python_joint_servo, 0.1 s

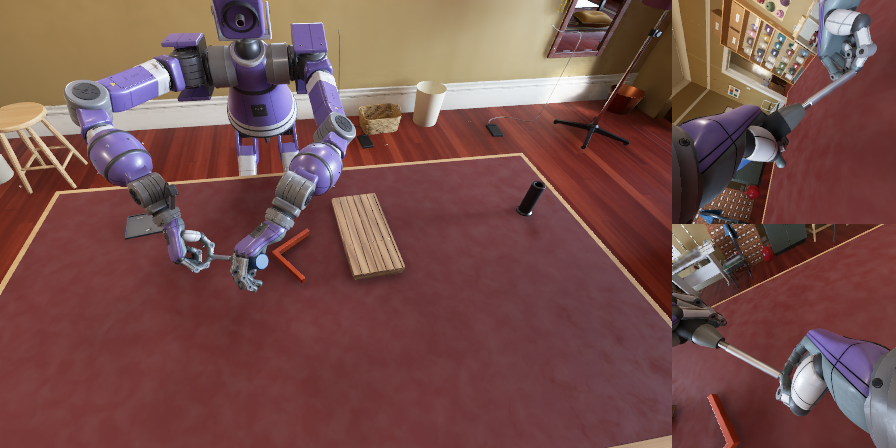R joints 130 45 -118 88 90 -24 92, 650 -122 90, 4 78 -63, 86 -35 -38, 0, tips 18 41 105, 19 54 107, 6 45 63, -10 43 56. L joints 105 10 -57 49 72 -43 -47, 769 -10 141, 51 -5 -86, -37 89 -27, 0, tips 19 -67 115, 21 -75 125, 5 -43 121, -13 -61 121. Torso joints 331. Base. Camera 1219 94 789, -67 11 -73, 15 99 2
right.servo_j([2.268, 0.785, -2.062, 1.531, 1.577, -0.421, 1.605])
right.gripper.move(0.000)
right.move_thumb(0.018, 0.041, 0.105)
right.move_index(0.019, 0.054, 0.107)
right.move_middle(0.006, 0.045, 0.063)
right.move_ring(-0.010, 0.043, 0.056)
left.servo_j([1.838, 0.180, -0.993, 0.853, 1.251, -0.743, -0.829])
left.gripper.move(0.000)
left.move_thumb(0.019, -0.067, 0.115)
left.move_index(0.021, -0.075, 0.125)
left.move_middle(0.005, -0.043, 0.121)
left.move_ring(-0.013, -0.061, 0.121)
torso.move(0.331)
base.move(0.000, 0.000, 0.000)

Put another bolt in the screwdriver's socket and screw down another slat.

right.servo_j([2.267, 0.785, -2.058, 1.530, 1.587, -0.424, 1.591])
right.move_thumb(0.018, 0.046, 0.103)
right.move_index(0.020, 0.049, 0.105)
left.servo_j([1.838, 0.182, -0.994, 0.859, 1.248, -0.745, -0.822])
left.move_thumb(0.021, -0.093, 0.094)
left.move_index(0.022, -0.065, 0.124)
left.move_middle(0.005, -0.036, 0.117)
